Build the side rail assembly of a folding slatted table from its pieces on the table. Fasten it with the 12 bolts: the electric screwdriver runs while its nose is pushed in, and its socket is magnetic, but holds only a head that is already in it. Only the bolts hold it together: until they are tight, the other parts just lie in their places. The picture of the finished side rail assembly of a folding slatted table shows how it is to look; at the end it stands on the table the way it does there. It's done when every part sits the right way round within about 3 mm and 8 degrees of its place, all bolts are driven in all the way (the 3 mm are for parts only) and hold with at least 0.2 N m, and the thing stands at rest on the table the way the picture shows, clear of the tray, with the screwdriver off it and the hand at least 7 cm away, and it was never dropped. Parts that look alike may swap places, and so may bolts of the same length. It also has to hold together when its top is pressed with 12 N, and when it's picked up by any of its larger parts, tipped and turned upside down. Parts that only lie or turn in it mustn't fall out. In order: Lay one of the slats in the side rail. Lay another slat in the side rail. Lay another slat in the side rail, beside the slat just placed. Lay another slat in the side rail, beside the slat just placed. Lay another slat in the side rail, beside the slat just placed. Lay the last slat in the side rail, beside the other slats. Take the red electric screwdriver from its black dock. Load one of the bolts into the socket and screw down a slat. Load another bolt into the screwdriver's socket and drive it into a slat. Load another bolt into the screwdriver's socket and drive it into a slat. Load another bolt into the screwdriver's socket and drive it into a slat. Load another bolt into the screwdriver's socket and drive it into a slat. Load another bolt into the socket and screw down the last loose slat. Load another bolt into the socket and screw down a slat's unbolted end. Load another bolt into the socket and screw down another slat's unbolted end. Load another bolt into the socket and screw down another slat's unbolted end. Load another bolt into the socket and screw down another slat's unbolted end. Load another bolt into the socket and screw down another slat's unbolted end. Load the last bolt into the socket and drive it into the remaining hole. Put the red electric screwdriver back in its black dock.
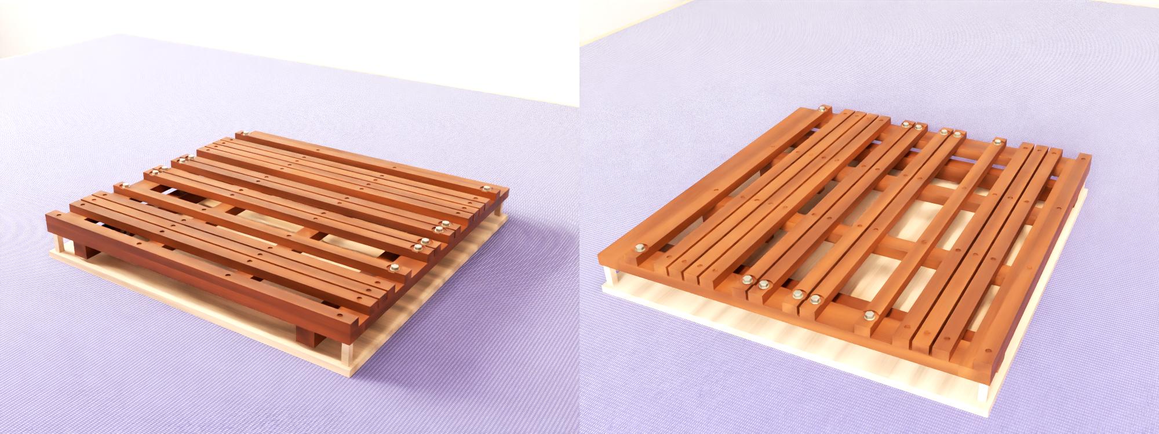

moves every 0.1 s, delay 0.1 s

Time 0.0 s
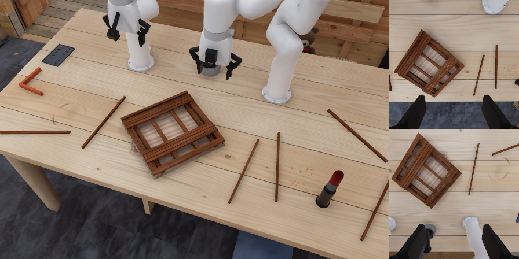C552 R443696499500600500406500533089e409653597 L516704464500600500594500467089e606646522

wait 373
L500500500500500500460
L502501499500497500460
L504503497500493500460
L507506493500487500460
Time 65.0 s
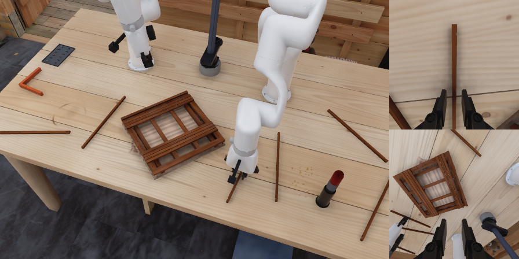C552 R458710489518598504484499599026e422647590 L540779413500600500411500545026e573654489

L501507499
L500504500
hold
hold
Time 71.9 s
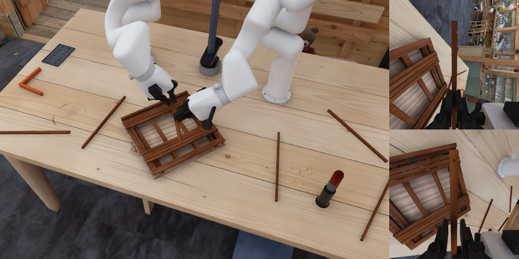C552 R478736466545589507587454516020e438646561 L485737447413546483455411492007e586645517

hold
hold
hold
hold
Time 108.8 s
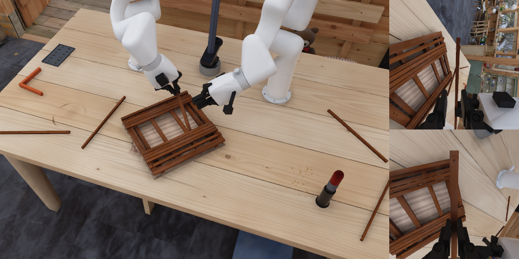C552 R482737479543590507586456526011e434645572 L504733458414549484452413490024e601648541

R496510489490479504500 L539503469504499492500
R494513486488474505500 L541503469504499492496
R493516485488472505500 L542505472504499491500
R494517485488471506500 L543507474504498491500
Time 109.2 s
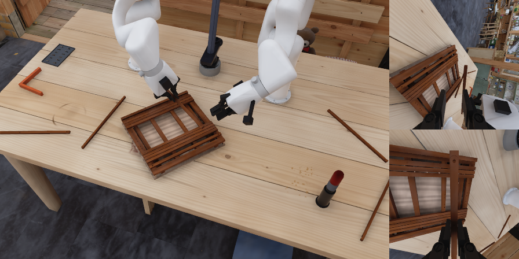C552 R479742474536593506574468559011e436645567 L521734445421559485443420484029e600648541

R494517485488471506500 L542507475504498492500
R494517486489470506500 L543508478504498491500
R492519486490469506500 L545508479504498491500
R493520486491469507500 L544509484504498491500
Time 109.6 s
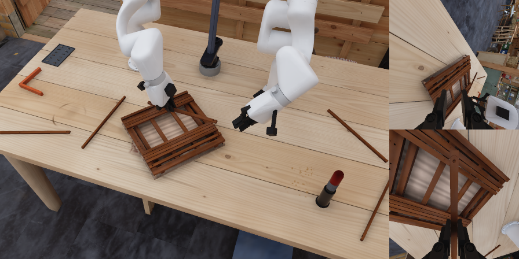C552 R477749468525597504542485589011e440646560 L540737435430570486434429478026e597647537

R493520484492470507500 L545511487504498491500
R494522485493470507500 L544509489503498491500
R494522484494470507500 L545510492503498491500
R494524485495469507500e513509481 L545510494503498491500
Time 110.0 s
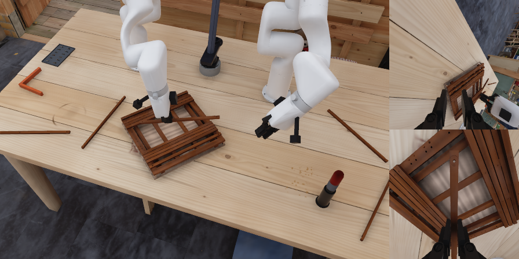C552 R474758461513599502499498600011e443649552 L560741430439579488426439472026e595646532

R494523486496470507500 L546512496504498491500
R494521488497474506500 L547511497504498491500
R496516490498480505500 L547512500503498491500
R497511494498487503500 L546513502503497491500
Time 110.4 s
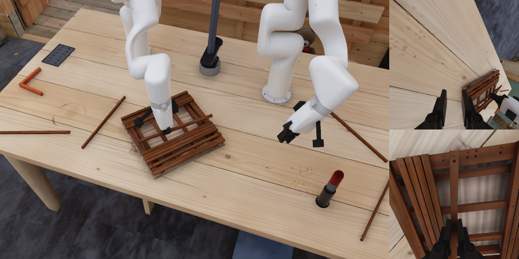C552 R472768455503600501458500591011e448653544 L580746429450586491420451467026e594645528

R499505497499493501500 L545514505503497491500
R499503499 L546514508503498491500
R500501500 L547514511503497490500
L547514513503497490500
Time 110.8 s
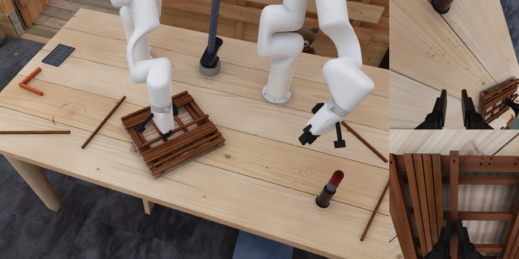C552 R471770454501600500450500586011e449654541 L600752431462592493416463461026e594645525

L548515514503497491500
L549515517503497491500
L547515519502498491500
L548515522502498491500
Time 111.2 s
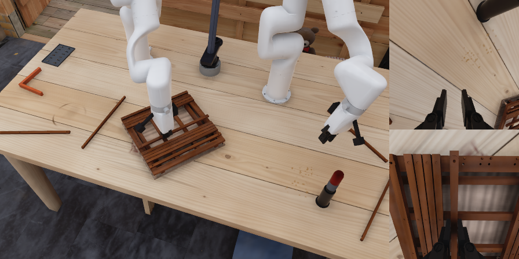C552 R471770454501600500450500587011e449654541 L621758438475597495413476456026e595645522

L548516524503497491500
L546515523502497491500
L545517524502497491500
L543518526502498491500
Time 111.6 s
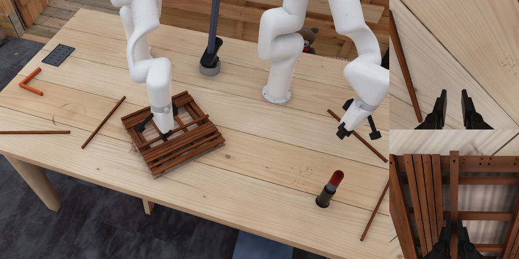C552 R471770454501600500450500587011e449654541 L642765448487599498413488452026e596645520

L542517527502498492500
L538514525501498493500
L529511520500498494500
L517507513
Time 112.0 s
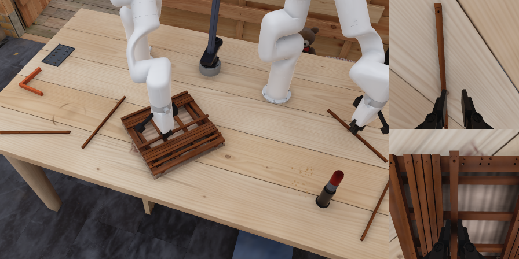C552 R471770454501600500450500587011e449654541 L659772459498600500414498450026e599645515

L508503505
L503501501501500499500
hold
hold
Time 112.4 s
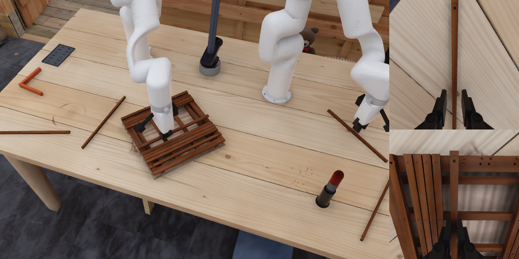C552 R471770454501600500450500587011e449654541 L662773462500600500414500449026e601646513

hold
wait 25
R500501500
R499503500499500500500
R499505501
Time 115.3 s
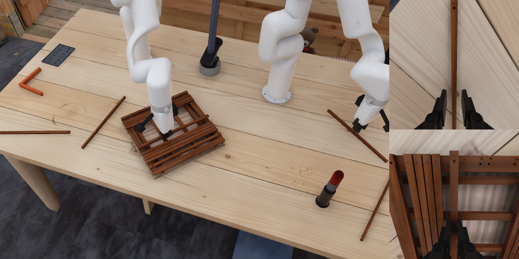C552 R471770454501600500450500587011e449654541 L662773462500600500414500449026e601646513

R500506501499500499500
R501506500
R500505500
R500504500
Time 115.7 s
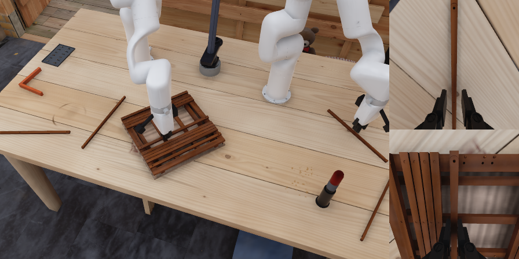C552 R471772454502600499450502587011e449654541 L662773462500600500414500449026e601646513

R500502500
hold
hold
R500501500
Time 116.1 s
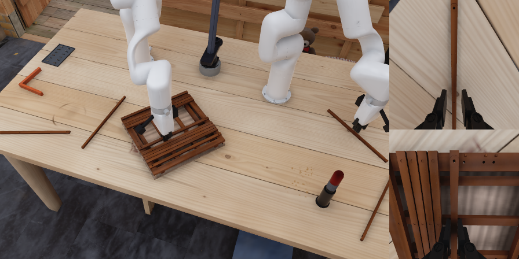C552 R471773454502600499450502587011e449655540 L662773462500600500414500449026e601646513

hold
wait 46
R500501500500500500514 L500500500500500500496
R500501500500500500506 L500505500
L501512499
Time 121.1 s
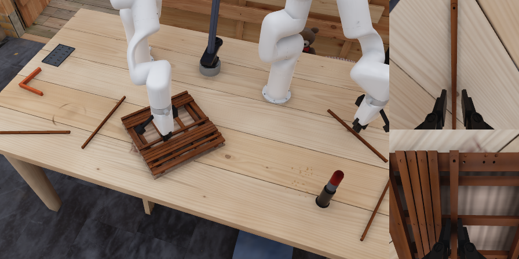C552 R471773454502600499450502587011e449655540 L662773462500600500414500449026e601646513

L500516499
L501517498
L500513499
L500508500
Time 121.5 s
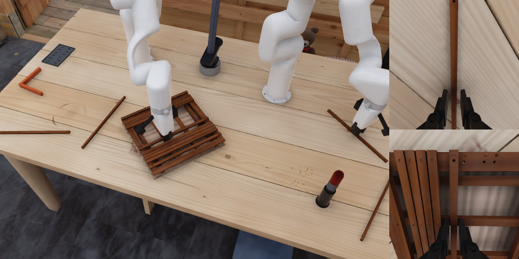C552 R471774454502600499450502587017e449655540 L662779461500600501414500449022e603647507

L500504499
hold
hold
hold
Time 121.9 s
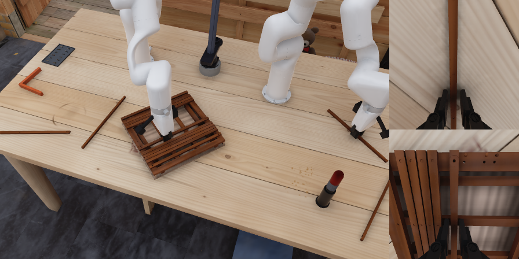C552 R471773454502600499450502587017e449655540 L662782461500600500414500449022e604648504

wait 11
L500500501500500500478
hold
hold
hold
hold
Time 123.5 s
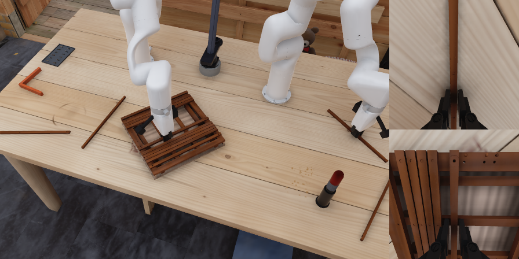C552 R471773454502600499450502587017e449655540 L662782461500600500414500449013e604647504

hold
hold
hold
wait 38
R500493500 L500494499
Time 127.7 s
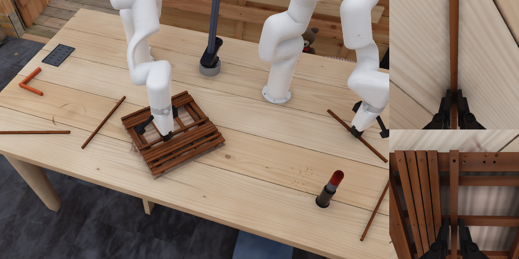C552 R471773454502600499450502587017e449655540 L662782461500600500414500449010e604647504

R499485501 L499486499
R493483500 L496478496499500500500
R485489502500501500509 L490475493499501501500
R473493504500503500500 L481471487498502502500
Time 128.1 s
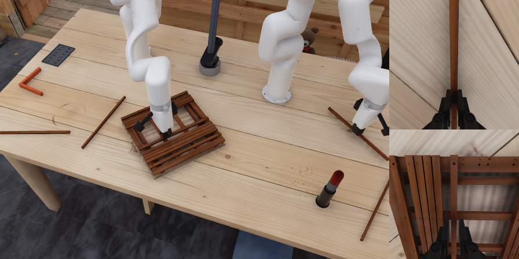C552 R470769454502600498450503586017e448653543 L661776460500600500414500449010e601646510

R465493504500504500500 L472465479497503502500
R457495505500504500500 L467463476497504502500
R459496506501504500500 L466465477497505503500
R457496504501505500500 L466465477496504503500
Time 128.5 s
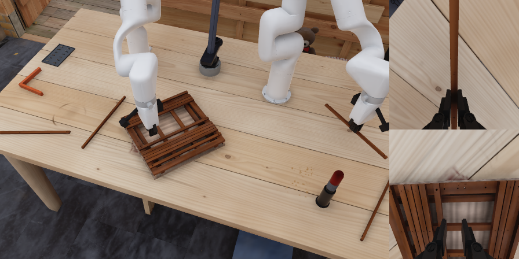C552 R456766456502600498454502589026e443651547 L650762453498600496412497453010e596645524

R456496503500505500500 L464466475496504503500
R454497504500505501500 L462468476496505503500
R453495504500504501500 L461468477495505503500e493503517
R451496505501505500500 L460470479495505503500
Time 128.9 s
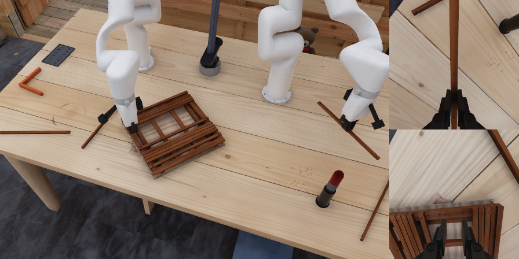C552 R437764458502600498461502592026e439649549 L635748443494599490409491459010e592646535

R450499505501505500500 L460474480495505503500
R450499504500505500500 L458476481495505503500
R451499504500505500500 L458476482495505503500
R449499505500506500500 L456477485494505503500
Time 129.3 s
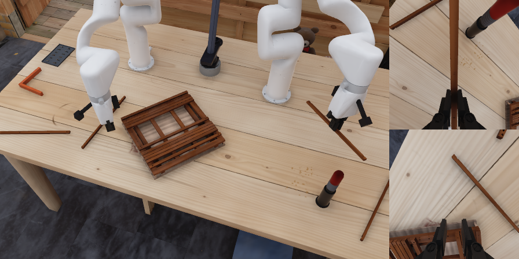C552 R415763460502600499467501595026e435649549 L618736434490598483407485466010e590648541

R448501505500505500500e495504490 L455479487494505503500
R447502505500505501500 L456482489494505502500
R450503505500505501500 L458485490495505502500
R449505505501506501500 L457488492494505502500
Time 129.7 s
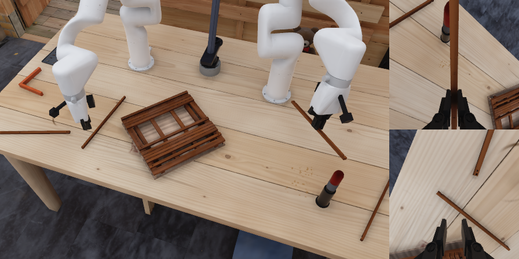C552 R393763462501600499475501597026e432651546 L599727428486596476405480475010e591649546

R447505505500506500500 L456490495494505502500
R451505504500505500500 L457494498494504502500
R447505505500505501500 L455496499494505502500
R449507505500505500500 L456499499494505502500
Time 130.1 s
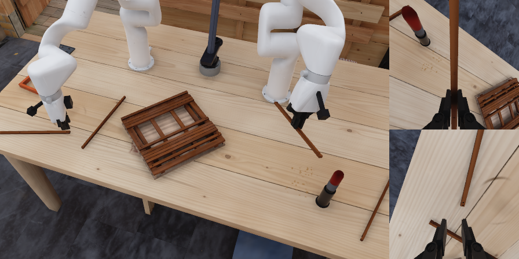C552 R371765464501600500483501599026e426655539 L580723426481593469405475483010e592650550

R450507505500505500500 L456502500494505502500
R449508505500506501500 L456505503494505501500
R449509504500505501500e479520482 L456507505494504501500
R450510504500505500500 L456510507494504502500
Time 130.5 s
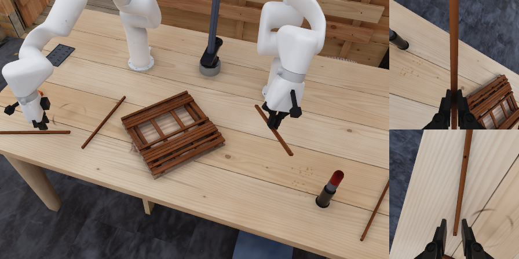C552 R348768466500600500491500600026e418661532 L560723426477590463404473493010e594651551

R451510505500505500500 L456512508494504502500
R458509504499504501500 L456516510494504501500
R468508502499503500500 L456518512493505501500
R480504500499502500500 L461519512494504501500
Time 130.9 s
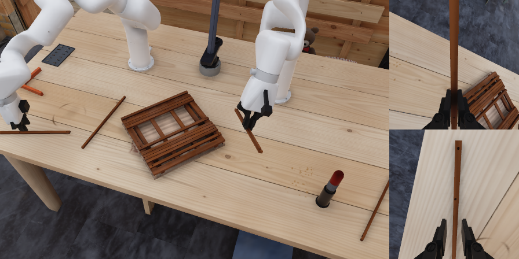C552 R328773468500600500498500600026e407671526 L541728429473586457404471501010e594650549

R491502501 L469517510495503501500
R498500500500500501500 L479512507
L489506504498501500500
L496502501499501500500
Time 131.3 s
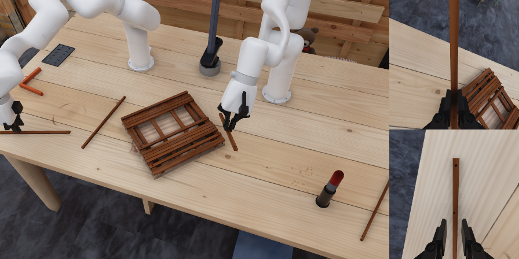C552 R323774468500600500500500600026e404674525 L527735434470583452405470507010e592648544

hold
R500500500 L500500500
hold
hold
hold
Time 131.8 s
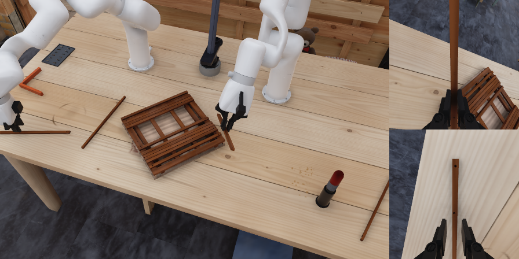C552 R322774468500600500500500600026e404674525 L526736434470582452405470509010e592648543

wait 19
L498500501500501499500
L494501504501503497500
L487502508502507494500
L480504511503511491500
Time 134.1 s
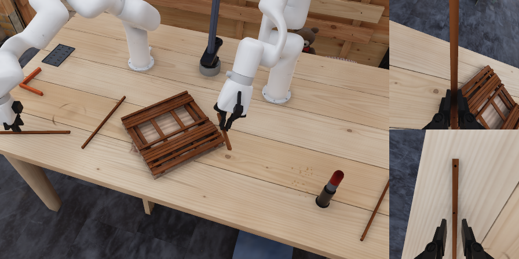C552 R322774468500600500500500600026e404674525 L524736435471584454404473511010e591648543

L472509516504515487500
L466513520505518485500
L462517523506521485500
L462521523507522485500
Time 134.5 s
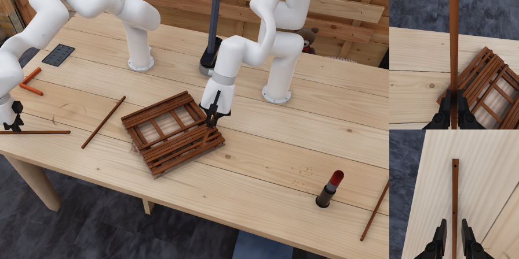C552 R322774468500600500500500600026e404674525 L511741442478591465406490533010e587647538

L463525523507522486500
L462527522508523488500
L462529521508523489500
L462532521509522490500
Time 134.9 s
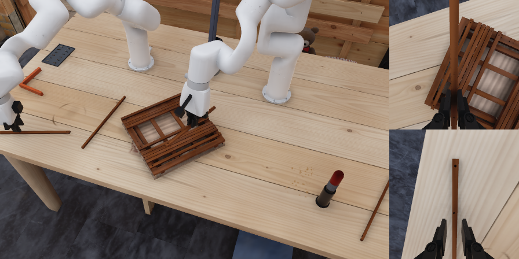C552 R322774468500600500500500600026e404674525 L495752452488598481422503562010e581645519

L465534521509521491500
L469535518509519492500
L476530514507515495500
L484519509504510497500
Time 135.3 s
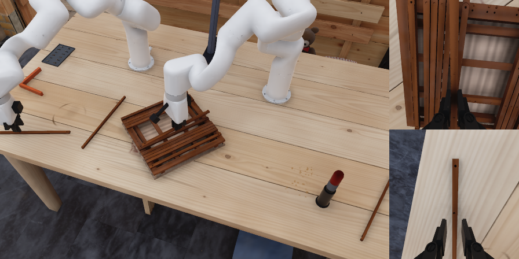C552 R323774468500600500500500600026e404674525 L481766460498600497444502583010e572653492

L491510505502506499500
R500500500 L497504502
L500501500
hold
